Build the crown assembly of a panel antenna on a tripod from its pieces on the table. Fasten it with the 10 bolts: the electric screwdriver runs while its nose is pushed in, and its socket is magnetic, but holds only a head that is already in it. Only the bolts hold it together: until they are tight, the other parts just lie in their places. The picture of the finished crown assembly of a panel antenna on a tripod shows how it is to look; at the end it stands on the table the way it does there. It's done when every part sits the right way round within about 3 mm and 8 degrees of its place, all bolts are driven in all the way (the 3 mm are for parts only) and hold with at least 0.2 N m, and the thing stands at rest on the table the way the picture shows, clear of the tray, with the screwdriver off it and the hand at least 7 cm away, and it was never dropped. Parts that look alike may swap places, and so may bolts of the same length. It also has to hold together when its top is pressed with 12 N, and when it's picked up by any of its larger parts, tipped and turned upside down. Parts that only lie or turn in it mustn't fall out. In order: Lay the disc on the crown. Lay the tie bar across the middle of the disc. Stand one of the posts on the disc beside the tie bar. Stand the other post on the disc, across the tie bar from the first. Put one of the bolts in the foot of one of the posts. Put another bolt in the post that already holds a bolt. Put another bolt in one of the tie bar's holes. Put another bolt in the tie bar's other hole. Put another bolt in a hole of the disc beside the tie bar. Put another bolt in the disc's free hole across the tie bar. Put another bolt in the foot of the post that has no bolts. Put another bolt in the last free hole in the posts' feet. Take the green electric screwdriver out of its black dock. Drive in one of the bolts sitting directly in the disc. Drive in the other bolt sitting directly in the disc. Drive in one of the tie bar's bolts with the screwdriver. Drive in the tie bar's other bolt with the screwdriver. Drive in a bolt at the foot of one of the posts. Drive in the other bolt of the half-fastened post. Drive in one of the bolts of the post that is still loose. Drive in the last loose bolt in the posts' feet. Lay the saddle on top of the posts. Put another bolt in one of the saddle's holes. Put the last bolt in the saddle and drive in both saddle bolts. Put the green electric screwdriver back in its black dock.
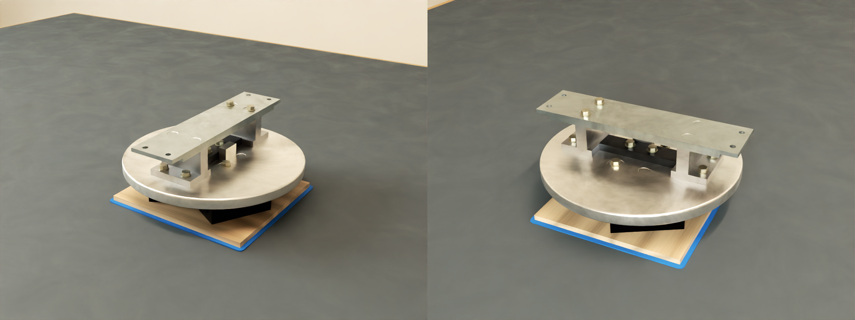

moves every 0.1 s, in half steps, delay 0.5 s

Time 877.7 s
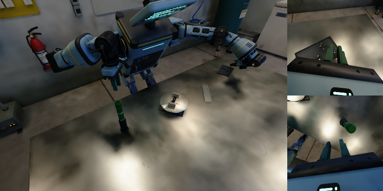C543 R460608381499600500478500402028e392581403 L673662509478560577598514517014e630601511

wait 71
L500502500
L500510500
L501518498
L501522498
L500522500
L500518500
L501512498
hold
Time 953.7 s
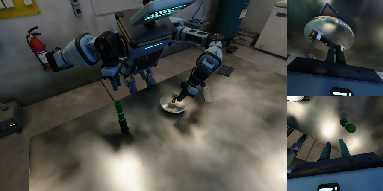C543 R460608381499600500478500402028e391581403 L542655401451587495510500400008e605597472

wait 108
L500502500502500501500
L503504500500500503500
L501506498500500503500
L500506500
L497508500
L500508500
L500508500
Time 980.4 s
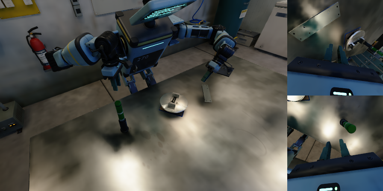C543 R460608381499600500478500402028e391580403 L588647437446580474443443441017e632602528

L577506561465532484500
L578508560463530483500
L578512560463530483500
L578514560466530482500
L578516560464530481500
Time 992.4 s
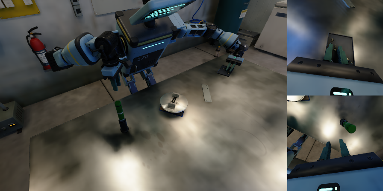C543 R460608381499600500478500402028e391580403 L662669495446561442427500568016e628607559

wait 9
L500494500
L500488500
L497476498500500497500
L490466493499500494500
L475462484495504489500
L459462472493506485500
L444468461494510478500
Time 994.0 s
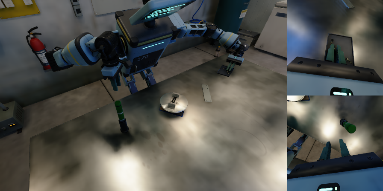C543 R460608381499600500478500402028e391580403 L662668495445561442427500569008e628607559

L432474455491512471500
L424478454491512468500
L421478452492514467500
L419478451492516467500e487492521
L421480452494516468500
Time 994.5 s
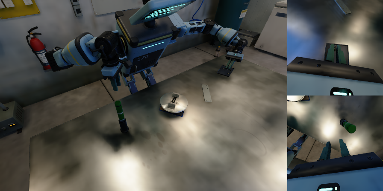C543 R460608381499600500478500402028e391580403 L656660491449563442429507570008e626601566

L422482450495516469500
L423482446495516469500
L420488446496516468500
L417488447496518468500
L416490448499520467500e523516452
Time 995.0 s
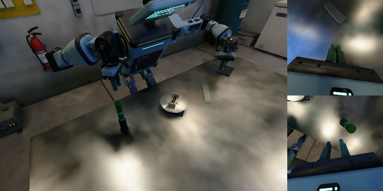C543 R460608381499600500478500402028e391581403 L636653478462573443445532577008e621595576

L418492450499518467500
L419494451499518467500e528524421
L421494452501520468500
L419490448504520468500
L415492447506520468500e519524360
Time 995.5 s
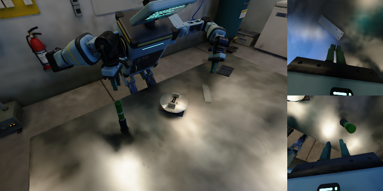C543 R460608381499600500478500402028e391581403 L611649463478581445473549583008e624597571

L416494446505520466500
L417498447505520469500
L418502450507520470500e476506343
L418504450508522469500
L421504449510522470500
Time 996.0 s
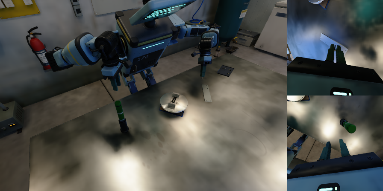C543 R460608381499600500478500402028e391580403 L591647451492585449502552586008e631604547

L419502448511522471500
L419506451511522471500
L421508452513522472500
L421506449513522472500
L419504448515520473500e401450408
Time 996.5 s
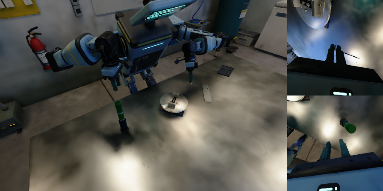C543 R460608381499600500478500402028e391581403 L566647435511588454536539585008e627607505

L427510454512518477500
L440516463511516481500e419476448
L459522475508512489500
L473522483505508494500
L486522492502504497500
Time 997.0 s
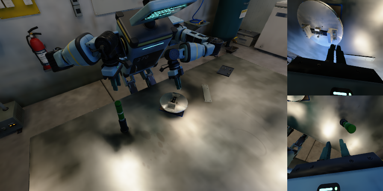C543 R460608381499600500478500402028e391581403 L545649421526589462560516578008e605603472

L495516496
L498510499
hold
hold
hold
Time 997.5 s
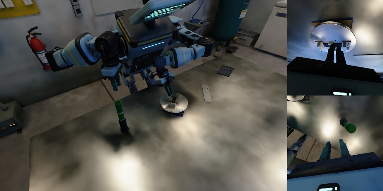C543 R460608381499600500478500402028e391580403 L532654413534587466570501572008e586597459

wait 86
L502504501501500498500
L502508501
L500510500
L500510500
L500508500
L498506499
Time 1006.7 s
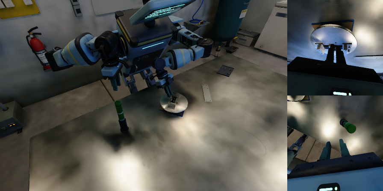C543 R460608381499600500478500402028e391580403 L532655413534587466570501572008e585599458

hold
L498504499
hold
L500504500
L502504501
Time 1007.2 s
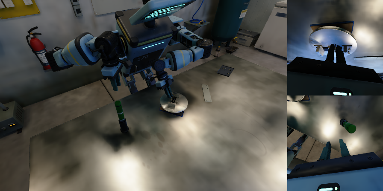C543 R460608381499600500478500402028e391580403 L532658413535587466570500572008e585600458

hold
L500504503
L499502504
L498504503
hold
